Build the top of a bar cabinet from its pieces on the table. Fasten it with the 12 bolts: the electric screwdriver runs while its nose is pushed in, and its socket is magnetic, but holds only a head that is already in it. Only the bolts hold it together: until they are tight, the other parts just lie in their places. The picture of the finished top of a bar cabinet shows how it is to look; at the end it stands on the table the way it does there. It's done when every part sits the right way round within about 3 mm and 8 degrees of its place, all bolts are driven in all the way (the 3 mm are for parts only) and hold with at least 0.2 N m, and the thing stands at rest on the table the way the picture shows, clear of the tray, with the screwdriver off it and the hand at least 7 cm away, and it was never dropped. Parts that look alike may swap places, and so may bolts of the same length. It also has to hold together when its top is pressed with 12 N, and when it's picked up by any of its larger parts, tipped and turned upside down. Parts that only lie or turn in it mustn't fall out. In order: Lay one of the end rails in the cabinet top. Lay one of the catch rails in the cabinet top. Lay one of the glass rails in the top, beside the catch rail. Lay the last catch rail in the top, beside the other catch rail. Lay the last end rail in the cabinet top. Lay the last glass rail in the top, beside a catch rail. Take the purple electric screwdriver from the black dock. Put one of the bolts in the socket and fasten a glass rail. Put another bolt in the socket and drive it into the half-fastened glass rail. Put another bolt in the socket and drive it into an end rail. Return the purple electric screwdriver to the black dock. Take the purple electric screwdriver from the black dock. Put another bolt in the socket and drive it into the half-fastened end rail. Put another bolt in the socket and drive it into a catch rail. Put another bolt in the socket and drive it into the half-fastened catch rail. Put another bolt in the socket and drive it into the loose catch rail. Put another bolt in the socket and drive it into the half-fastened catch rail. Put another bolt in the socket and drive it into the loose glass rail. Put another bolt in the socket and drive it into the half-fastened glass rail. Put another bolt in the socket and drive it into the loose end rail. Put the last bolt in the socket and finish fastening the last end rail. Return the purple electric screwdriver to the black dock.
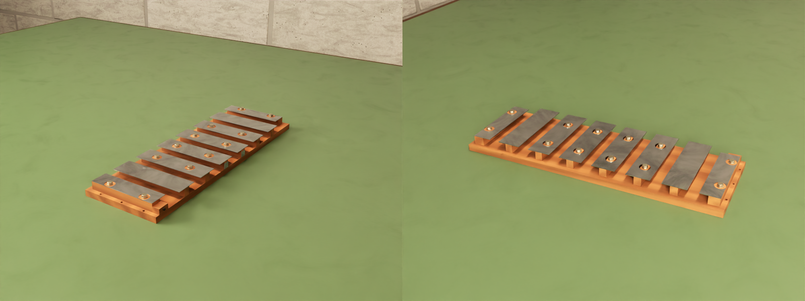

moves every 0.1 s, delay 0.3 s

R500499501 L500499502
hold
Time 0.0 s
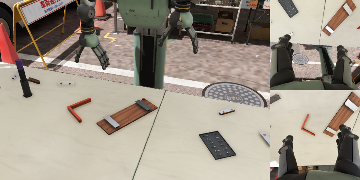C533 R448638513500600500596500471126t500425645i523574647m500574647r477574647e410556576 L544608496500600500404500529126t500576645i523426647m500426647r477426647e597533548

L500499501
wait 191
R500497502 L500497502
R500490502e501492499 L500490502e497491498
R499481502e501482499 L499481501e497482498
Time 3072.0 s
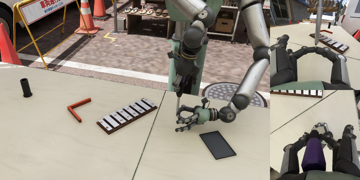C533 R547646474491599511566497575021t500478644i523587642m500517645r477578645e523550532 L547683474400500498498500600000t500508629i523422645m500495631r477423645e656635531

R499496502
R498497501
R499499501500501500500
R499500502
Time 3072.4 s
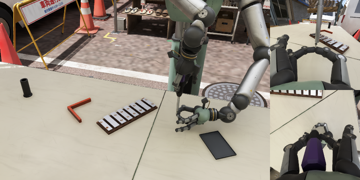C533 R547645474491599511566497575021t500478644i523587642m500517645r477578645e523549532 L547683474400500498498500600000t500508629i523422645m500495631r477423645e656635531

hold
hold
R499498502
Lm500507494
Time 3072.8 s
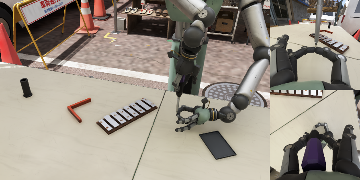C533 R547645474491599511567497574021t500478644i523587642m500517645r477578645e523550532 L547683474400500498498500600000t500508629i523422645m500495631r477423645e656635531

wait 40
Lt500498500m500508494
hold
hold
hold
Lm500507495
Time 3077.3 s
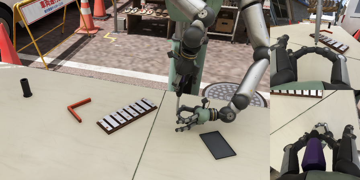C533 R547645474491599511567497574021t500478644i523587642m500517645r477578645e523550532 L547683474400500498498500600000t500508629i523422645m500495630r477423645e656635531

Lt500496497i500499500m500504498r500499500
hold
Li500501500
Li500501500r500501500
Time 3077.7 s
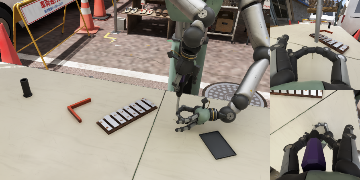C533 R547645474491599511567497574021t500478644i523587642m500517645r477578645e523550532 L547683474400500498498500600000t500509630i523422645m500496629r477423645e656635531

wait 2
R499500502
R500501502500499500500
R500502502
hold
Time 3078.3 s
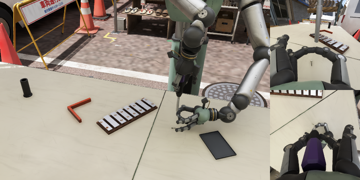C533 R547645474491599511567497574021t500478644i523587642m500517645r477578645e523550532 L547683474400500498498500600000t500508628i523422645m500496629r477423645e656635531

R499500502
hold
hold
hold
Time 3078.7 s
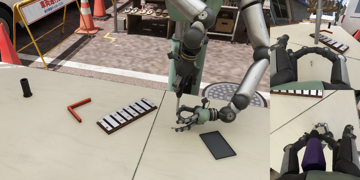C533 R547646474491599511566497575021t500478644i523587642m500517645r477578645e523551532 L547683474400500498498500600000t500508628i523422645m500496629r477423645e656635531

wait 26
R499499502
hold
hold
R500497502
R500495502
hold
hold
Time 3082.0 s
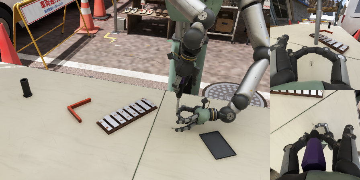C533 R547647474491599512566497575021t500478644i523587642m500517645r477578645e523551532 L547683474400500498498500600000t500508628i523422645m500496629r477423645e656635531

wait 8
R499497502
R499496502
R499495502
R499494503
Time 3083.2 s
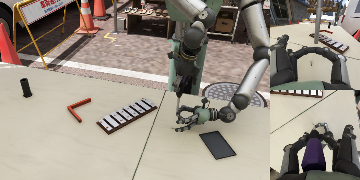C533 R547646474491599512566497575021t500478644i523587642m500517645r477578645e524550532 L547683474400500498498500600000t500508628i523422645m500496629r477423645e656635531

R499494503
R499494502
hold
hold
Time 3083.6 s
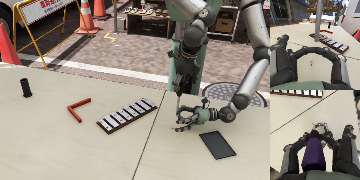C533 R547644474491599511566497575021t500478644i523587642m500517645r477578645e523550532 L547683474400500498498500600000t500508628i523422645m500496629r477423645e656635531

hold
R499498502
hold
hold
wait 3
